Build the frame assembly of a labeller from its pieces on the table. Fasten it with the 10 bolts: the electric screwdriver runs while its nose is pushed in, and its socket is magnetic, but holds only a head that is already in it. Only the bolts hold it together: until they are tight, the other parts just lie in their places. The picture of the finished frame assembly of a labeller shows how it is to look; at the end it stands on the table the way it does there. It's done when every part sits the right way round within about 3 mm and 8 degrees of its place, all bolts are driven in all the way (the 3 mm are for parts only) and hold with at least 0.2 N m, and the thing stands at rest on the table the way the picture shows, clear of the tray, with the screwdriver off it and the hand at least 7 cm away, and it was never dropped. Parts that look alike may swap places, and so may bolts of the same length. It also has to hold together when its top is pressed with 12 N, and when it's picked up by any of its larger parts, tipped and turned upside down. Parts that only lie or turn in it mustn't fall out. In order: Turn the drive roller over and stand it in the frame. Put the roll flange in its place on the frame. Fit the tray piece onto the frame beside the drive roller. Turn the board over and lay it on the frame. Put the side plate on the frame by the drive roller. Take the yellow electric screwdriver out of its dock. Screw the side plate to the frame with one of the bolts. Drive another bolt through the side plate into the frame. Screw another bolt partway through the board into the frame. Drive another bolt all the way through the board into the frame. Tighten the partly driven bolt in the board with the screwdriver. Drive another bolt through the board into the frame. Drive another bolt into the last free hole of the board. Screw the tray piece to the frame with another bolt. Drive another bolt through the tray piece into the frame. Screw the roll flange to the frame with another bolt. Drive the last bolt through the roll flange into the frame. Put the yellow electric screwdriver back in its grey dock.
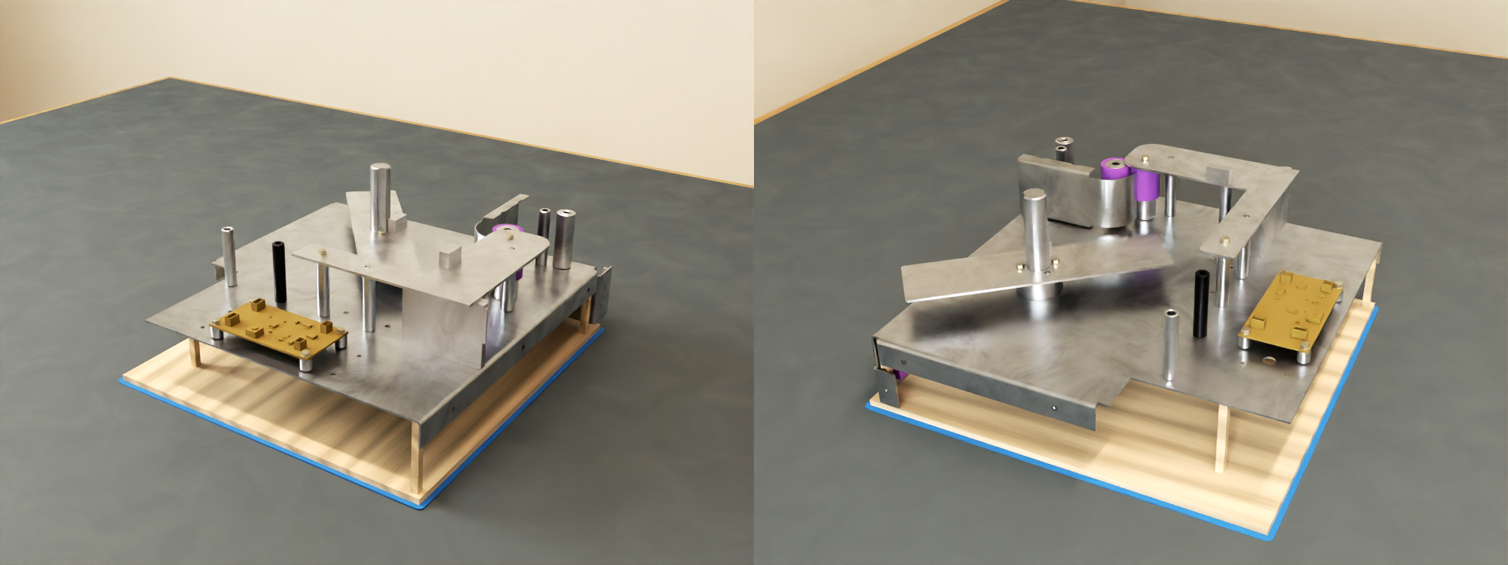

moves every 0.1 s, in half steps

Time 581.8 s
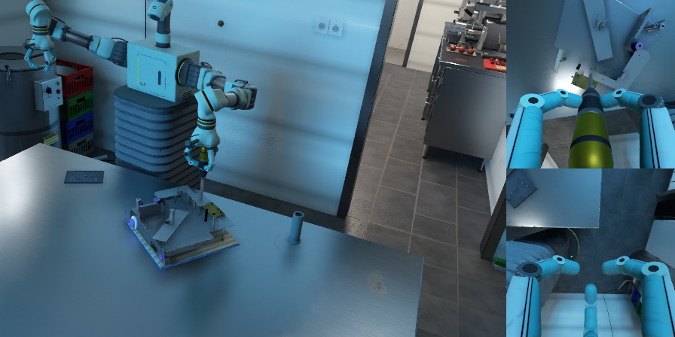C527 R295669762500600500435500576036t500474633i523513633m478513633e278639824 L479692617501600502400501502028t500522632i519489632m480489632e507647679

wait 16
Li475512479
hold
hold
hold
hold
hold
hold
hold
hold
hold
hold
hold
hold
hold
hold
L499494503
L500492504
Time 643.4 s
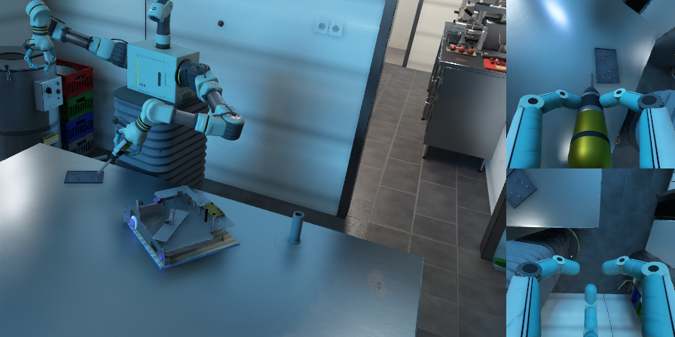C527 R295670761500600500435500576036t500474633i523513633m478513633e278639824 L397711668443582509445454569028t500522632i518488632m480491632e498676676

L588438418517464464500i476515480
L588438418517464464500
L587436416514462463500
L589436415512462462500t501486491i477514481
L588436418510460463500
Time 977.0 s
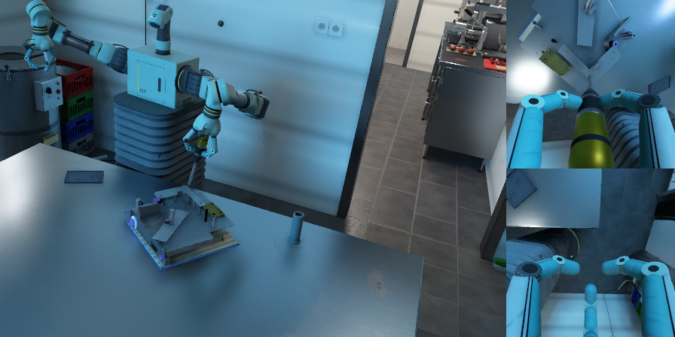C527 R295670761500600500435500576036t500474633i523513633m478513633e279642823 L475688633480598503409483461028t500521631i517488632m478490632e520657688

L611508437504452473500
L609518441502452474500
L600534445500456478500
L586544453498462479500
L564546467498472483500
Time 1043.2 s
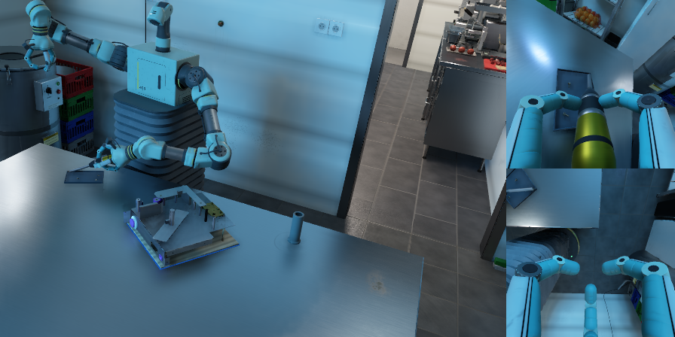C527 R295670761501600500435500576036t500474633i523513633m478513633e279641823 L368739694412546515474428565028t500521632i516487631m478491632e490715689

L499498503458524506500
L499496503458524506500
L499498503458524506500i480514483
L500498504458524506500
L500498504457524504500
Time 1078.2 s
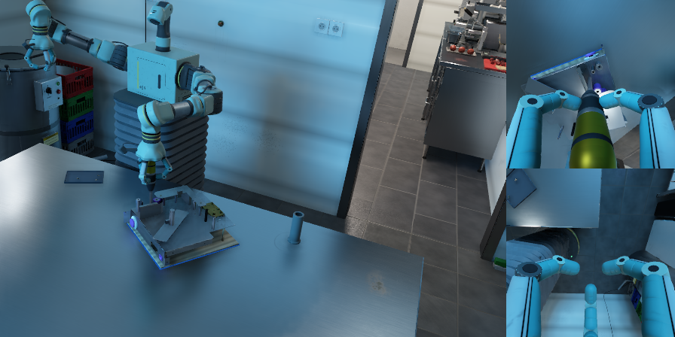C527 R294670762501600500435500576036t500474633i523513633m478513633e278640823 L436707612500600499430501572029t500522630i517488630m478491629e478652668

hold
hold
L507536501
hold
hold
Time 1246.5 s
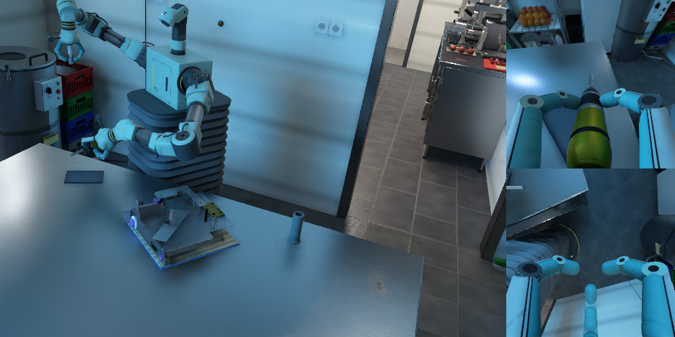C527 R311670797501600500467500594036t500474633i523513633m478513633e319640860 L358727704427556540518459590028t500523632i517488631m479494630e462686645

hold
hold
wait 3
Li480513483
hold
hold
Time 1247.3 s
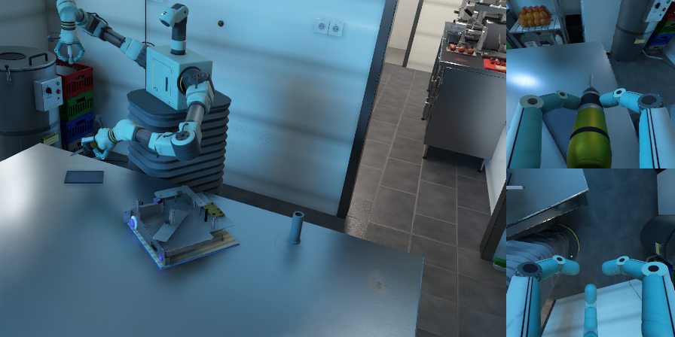C527 R311670797501600500467500594036t500474633i523513633m478513633e319640860 L358727704427556540518459590028t500523632i517487631m479494630e462686645

hold
hold
hold
Li481514483
hold
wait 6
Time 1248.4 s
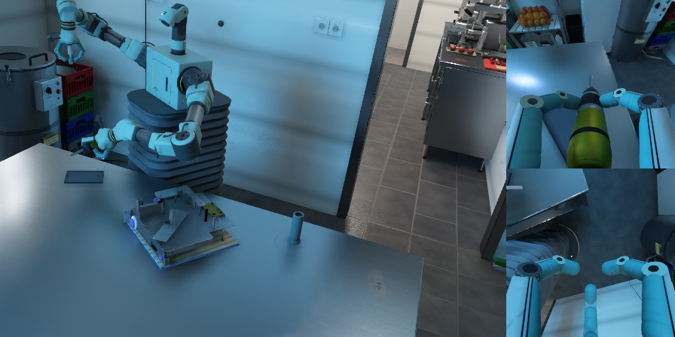C527 R311670797501600500467500594036t500474633i523513633m478513633e319640860 L358727704427556540518459590028t500523632i517487631m479494630e462686645

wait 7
L508494494501498497500
L517488484502496495500
L532478463505492488500
L553468441509486479500
L566460420512482471500
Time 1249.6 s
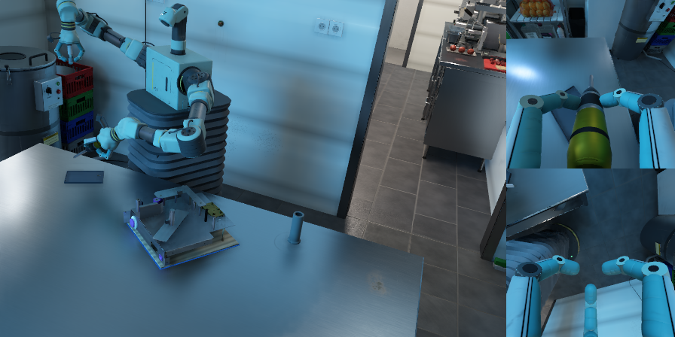C527 R311670797501600500467500594036t500474633i523513633m478513633e319640860 L364724697430560538509455589028t500523632i517487631m479494630e466682644

L577454410513478468500
L580450406513476468500
L580450406513474468500
L580450406512474467500
L580450406512474467500
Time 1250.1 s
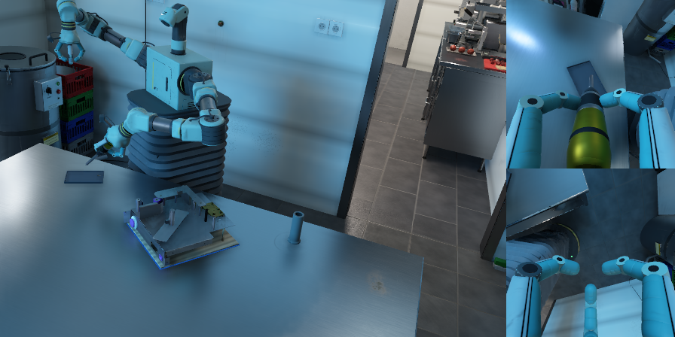C527 R311670797501600500467500594036t500474633i523513633m478513633e319640861 L380715677439573532482448584028t500522632i517487631m479494630e484668643

L580450404510474468500
L582450403510472468500m521510483
L582450403508470469500
L583448404508470469500
L583450404507468469500
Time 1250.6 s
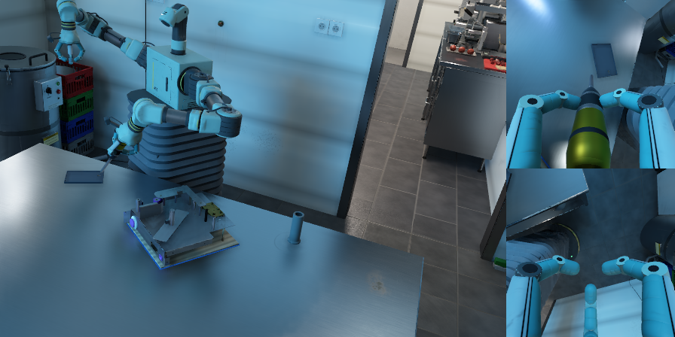C527 R312670797501600500467500594036t500474633i523513633m478513633e319640860 L398706657451583526454450574028t500522632i517488631m479494630e496661647

L582452403507468469500e526472511
L582452403505468470500
L582452403505468470500t500484490
L581452405503466471500
L581450405500464470500
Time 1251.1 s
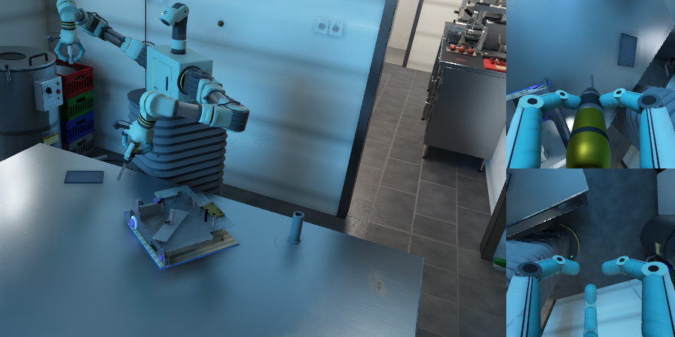C527 R312670796501600500467500594036t500474633i523513633m478513633e319639861 L415697636464591519429459558027t500522632i517488631m479494630e501656649

L581450405500464470500
L581452405499464471500
L580456404499464471500
L580458404497464472500
L582458403495462473500
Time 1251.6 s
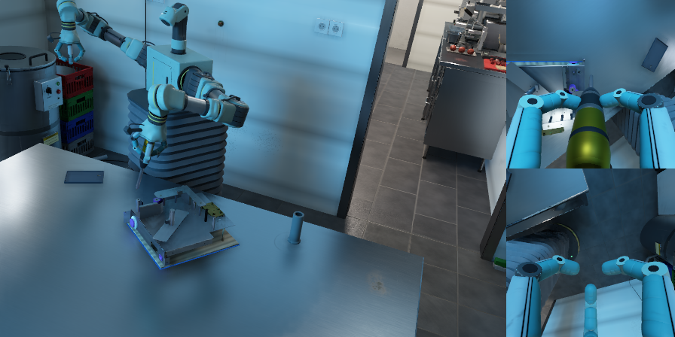C527 R312670796501600500467500594036t500474633i523513633m478513633e319639861 L431689617477596512412474540027t500522632i517488631m479494630e500652648

L580458404495462473500
L580460404493462474500
L580464404491462475500
L578472407491464478500
L574482414491466478500
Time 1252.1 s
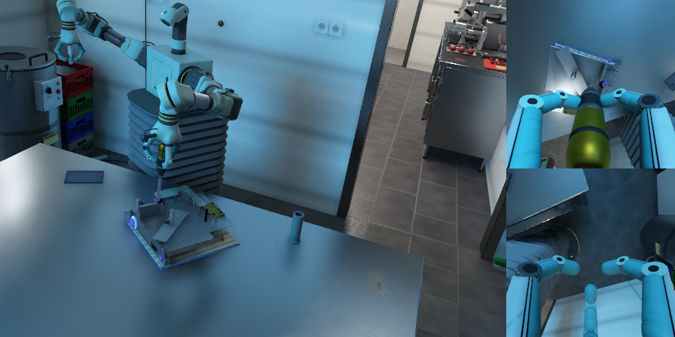C527 R312670796500600500467500594036t500474633i523513633m478513633e319639861 L449682595492600503401492513027t500522632i517488631m480494630e494645647

L559494431492472481500
L541502454493480488500
L521504475
hold
hold
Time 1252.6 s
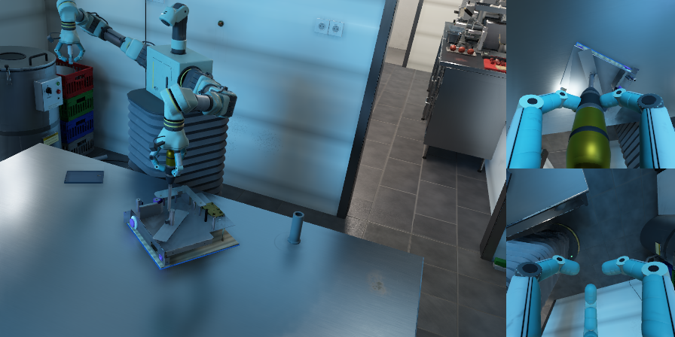C527 R312670796500600500467500594036t500474633i523513633m478513633e319639861 L456683586499600500400499502027t500522632i517488631m480494630e489643646

L502494504499500498500
hold
hold
hold
hold
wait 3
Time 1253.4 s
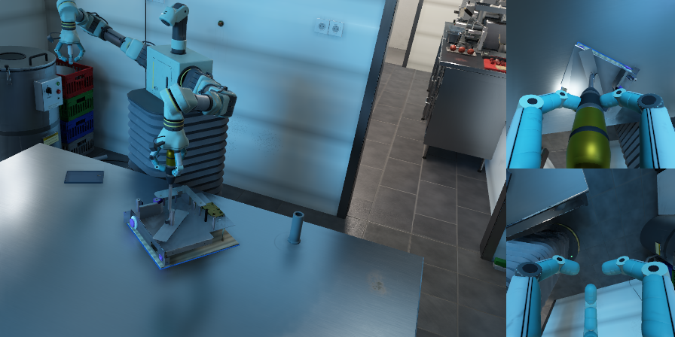C527 R312670796500600500467500594036t500474633i523513633m478513633e319639861 L456683586499600500400499502027t500522632i517488631m480494630e489643646

hold
hold
hold
hold
hold
hold
hold
hold
hold
Li480514482
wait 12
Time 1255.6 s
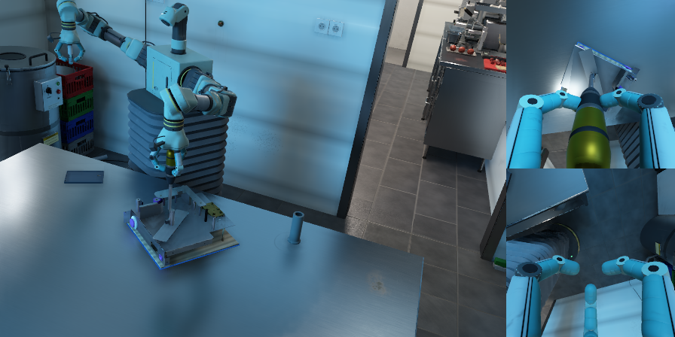C527 R312670796500600500467500594036t500474633i523513633m478513633e319639861 L456683586499600500400499502027t500522632i517488631m480494630e489643646

hold
hold
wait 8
L500498504
L503502505
L504514507499498498500
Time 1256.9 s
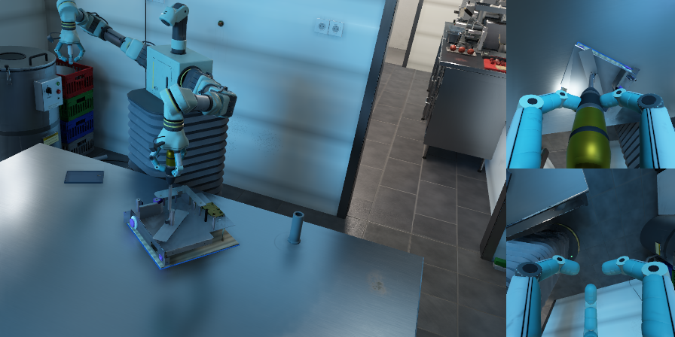C527 R312670796500600500467500594036t500474633i523513633m478513633e319639861 L456683586499600500400500502027t500522632i517488631m480494630e489643646

L506524508
L505538506
L505548504
L502548504
L502542504
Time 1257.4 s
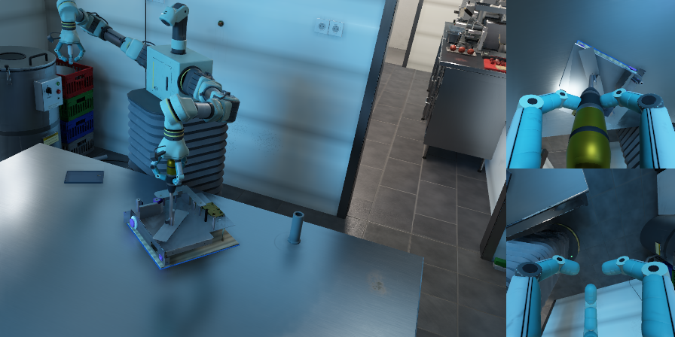C527 R312669796500600500467500594036t500474633i523513633m478513633e319639861 L457692587500600500400500501027t500522632i517488631m480494630e492648646

L500526504
hold
hold
hold
hold
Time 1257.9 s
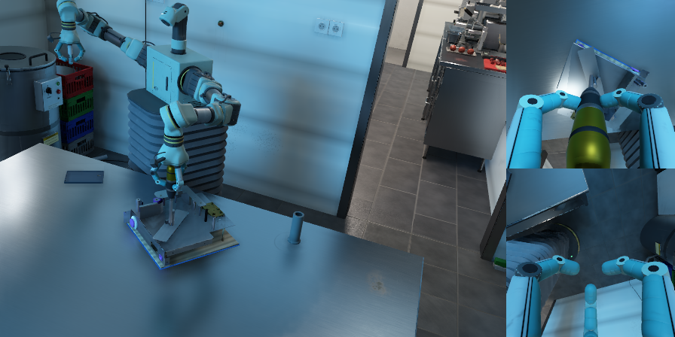C527 R312670796500600500467500594036t500474633i523513633m478513633e319639861 L457696587500600500400500501027t500522632i517488631m480494630e493650646

hold
Lt500485491
hold
hold
hold
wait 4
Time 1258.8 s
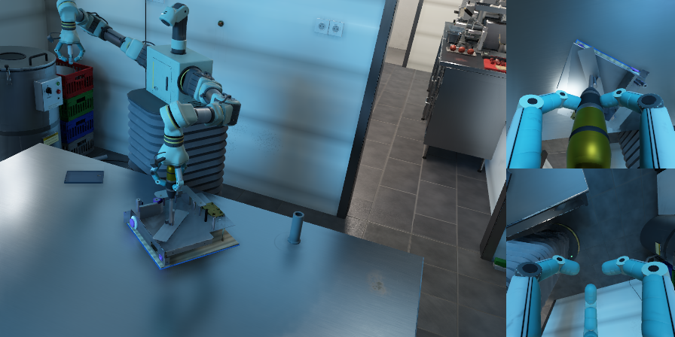C527 R312670796500600500467500594036t500474633i523513633m478513633e319639861 L457696587500600500400500501027t500522632i517488631m480494630e493650646

hold
hold
Lm521509484
hold
hold
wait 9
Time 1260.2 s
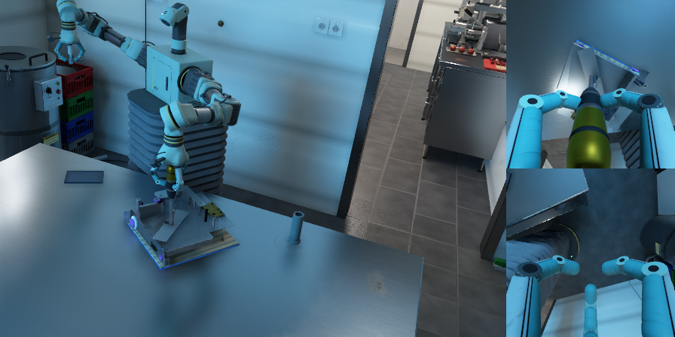C527 R312670796500600500467500594036t500474633i523513633m478513633e319639861 L457696587500600500400500501027t500522632i517488631m480494630e493650646

hold
hold
hold
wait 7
Li479514481
hold
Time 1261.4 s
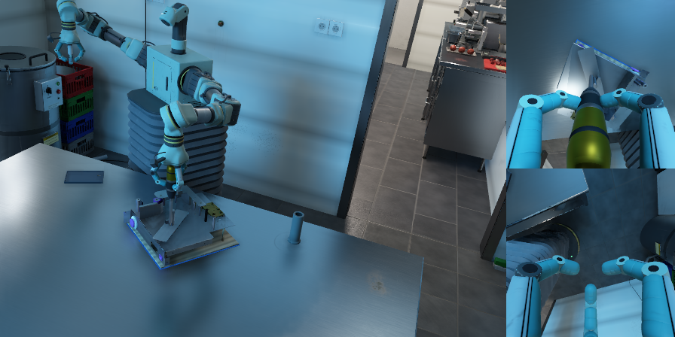C527 R312670796500600500467500594036t500474633i523513633m478513633e319639861 L457696587500600500400500501027t500522632i517488631m480494630e493650646

hold
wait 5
L500498504
L499502507
L498504510
L499504512
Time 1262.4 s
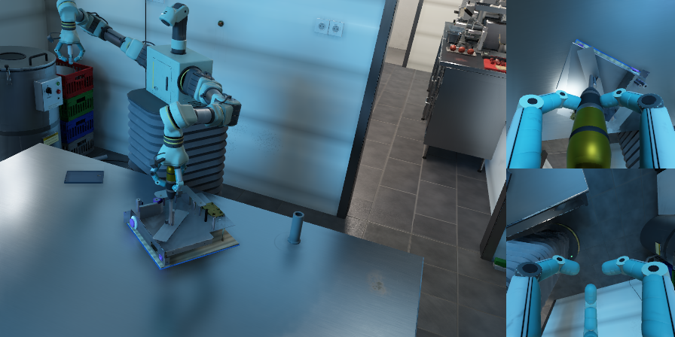C527 R312670796500600500467500594036t500474633i523513633m478513633e319639861 L457697587500600500400500501027t500522632i517488631m480494630e494651646

hold
L499498507500502500500
hold
hold
hold
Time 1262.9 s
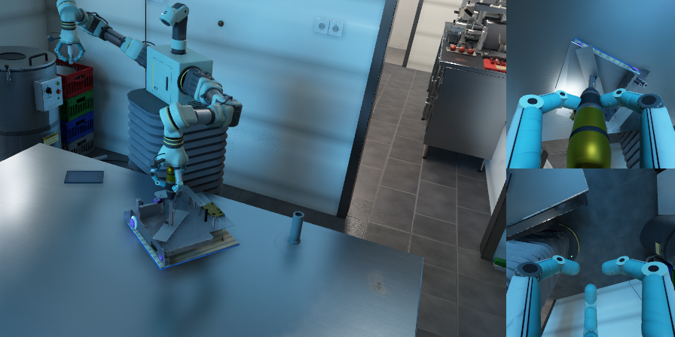C527 R312669796500600500467500594036t500474633i523513633m478513633e319639861 L457698588500600500400500502027t500522632i517488631m480494630e495651647

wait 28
L502494504
L502496504
L502498504
L500502504
L500504504
L502504504
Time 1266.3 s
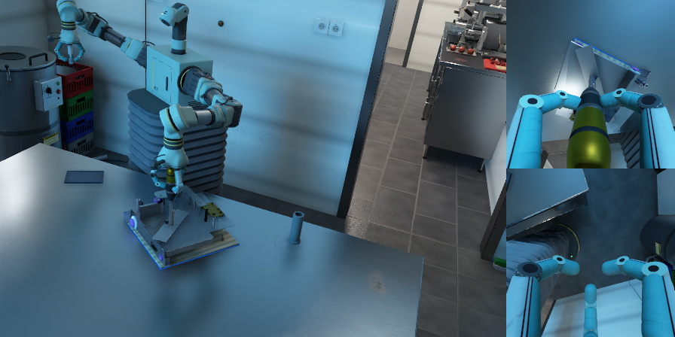C527 R312670796500600500467500594036t500474633i523513633m478513633e319639861 L457699588500600500400500502027t500522632i517488631m480494630e495652647

L502504504
L502504504
L499504503
L499504503
L501506502
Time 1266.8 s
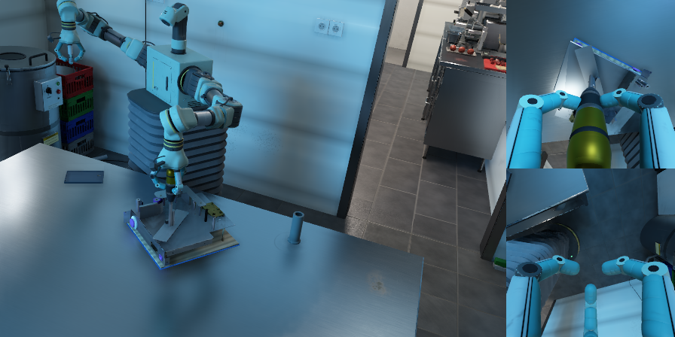C527 R312670797500600500467500594036t500474633i523513633m478513633e319639861 L457700588500600500400500502027t500522632i517488631m480494630e495652647

L501494502
hold
hold
hold
Lm521508484
hold
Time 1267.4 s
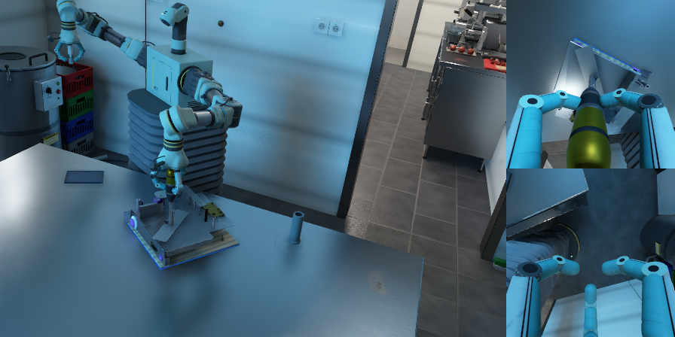C527 R312670796500600500467500594036t500474633i523513633m478513633e319639861 L457700588500600500400500502027t500522632i517488631m480494630e495652647

Li479514480
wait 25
L502498504
L502508504
L502518504
L502526504
L501526502
L503528501i479514481m521508485
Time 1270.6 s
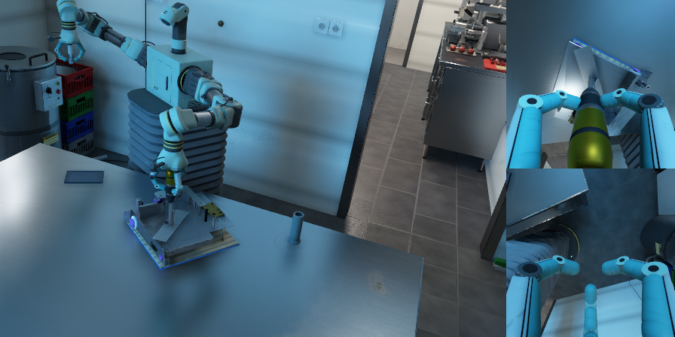C527 R311670797501600500467500594036t500474633i523513633m478513633e319639861 L456701589500600499400500502028t500523632i518488630m479494629e495653647

L506530499t500484490i479514485m521506487
L508532498
hold
hold
L508532498
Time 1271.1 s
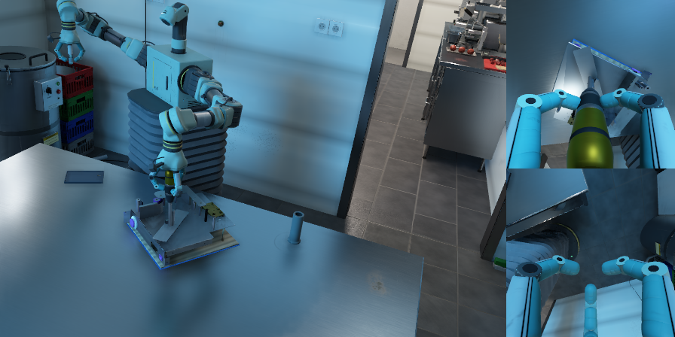C527 R311670797501600500467500594036t500474633i523513633m478513633e319639860 L456702589500600498400500502028t500522631i519488629m480493628e495653647

hold
hold
L509532500
hold
hold
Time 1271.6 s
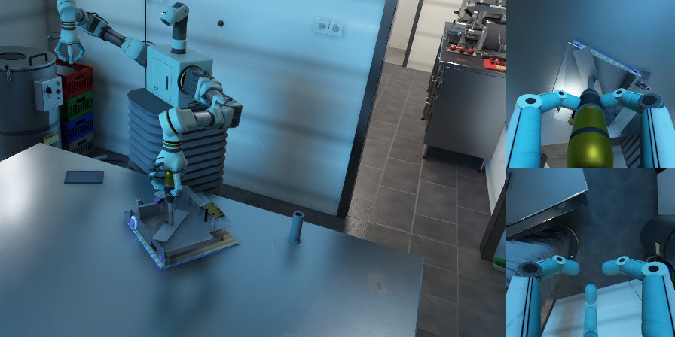C527 R311670797501600500467500594036t500474633i523513633m478513633e319639860 L456702589500600498400500502028t500522631i519488629m480493628e495653646

hold
L511532499
hold
hold
L508532498
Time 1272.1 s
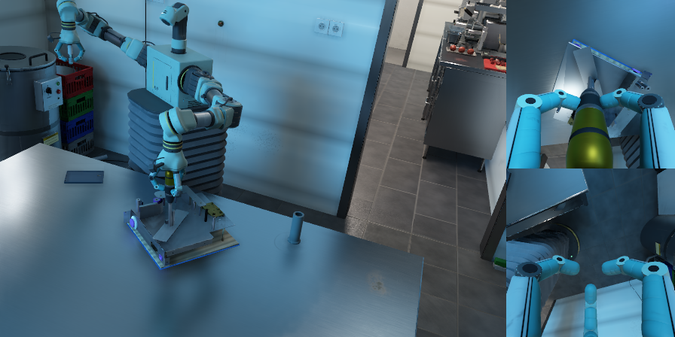C527 R311670797501600500467500594036t500474633i523513633m478513633e319639860 L456702588500600498400500502028t500522631i519488629m480493628e495654647

hold
hold
L509532500
hold
hold
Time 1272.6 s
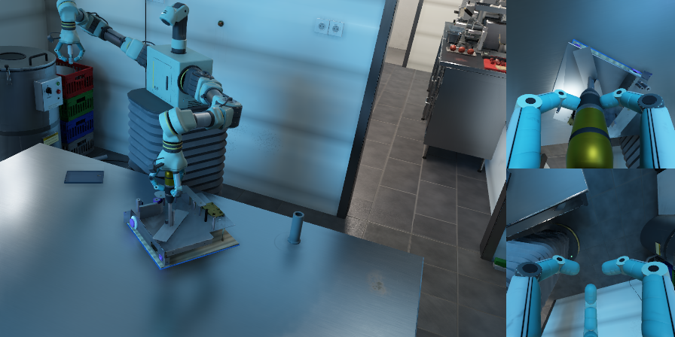C527 R311670797501600500467500594036t500474633i523513633m478513633e319639860 L456702588500600498400500502028t500522631i519488629m480493628e495654646

hold
hold
L509532500
hold
L509532500
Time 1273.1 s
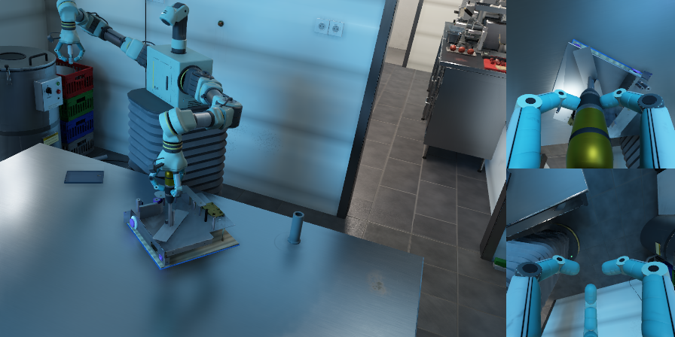C527 R311670797501600500467500594036t500474633i523513633m478513633e319639860 L456703589500600498400500502028t500522631i519488629m480493628e495654646

hold
hold
hold
hold
L509532500
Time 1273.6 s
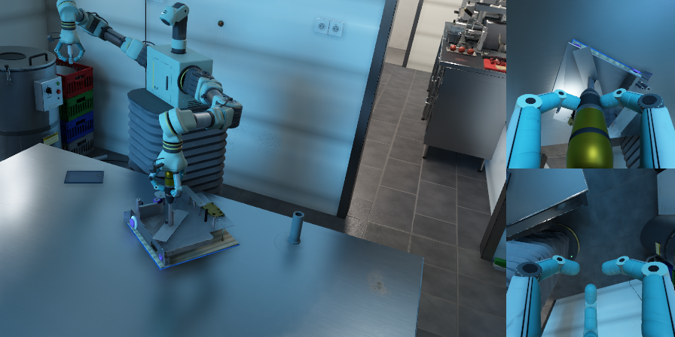C527 R311670797501600500467500594036t500474633i523513633m478513633e319639860 L456703589500600498400500502028t500522631i519488629m480493628e495654647

hold
hold
L510532497
hold
hold
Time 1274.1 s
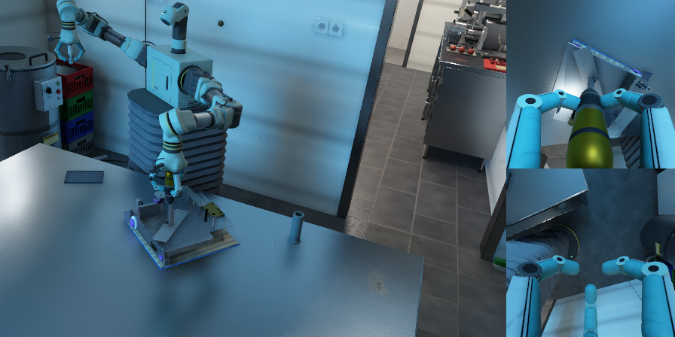C527 R311670797501600500467500594036t500474633i523513633m478513633e319639860 L456703588500600498400500502028t500522631i519487629m480493628e495654646

L509532500
hold
hold
Lm520494492e502522499
Lt500482490i491527488m521494491
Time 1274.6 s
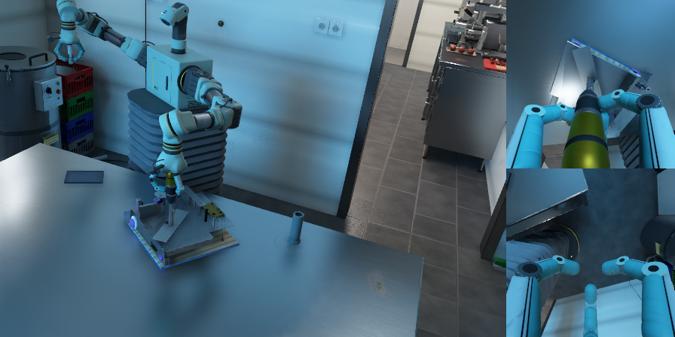C527 R311670797501600500467500594036t500474633i523513633m478513633e319639860 L456704589499600499400499501025t500520630i502477626m483509625e495654646

Li490527488
L509528495t500482490i490528487m521494491
L509530495m521494490
L509532495t500482489i490528486
hold
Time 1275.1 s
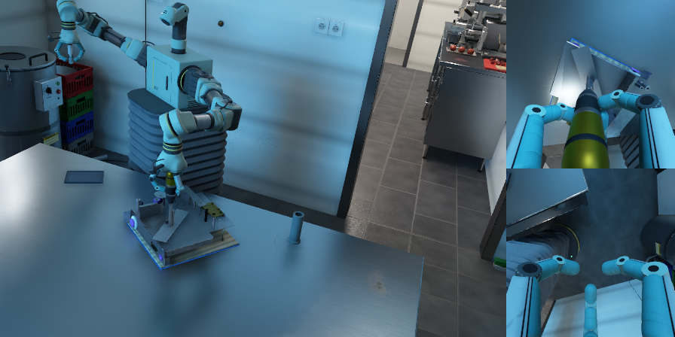C527 R311670797501600500467500594036t500474633i523513633m478513633e319639860 L456703589499600499400499502024t500519631i502477627m484509626e495656646

hold
hold
hold
L512532496
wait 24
L511534494t500483490i488525487m518497490
Lt500490495i494521492m513494495
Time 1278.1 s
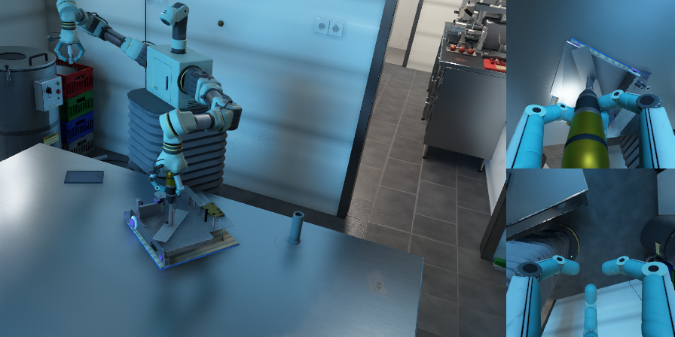C527 R311670797501600500467500594036t500474633i523513633m478513633e319639860 L456703589499600499400499502024t500519631i502477627m484509626e495656646

Lt500503501i508512501m499487503
Lt500511502i521505505m489480506
L510532497t500513502i524504505m485478507
Lt500512502i523503505m487478506
Lt500504500i516504502m495487502
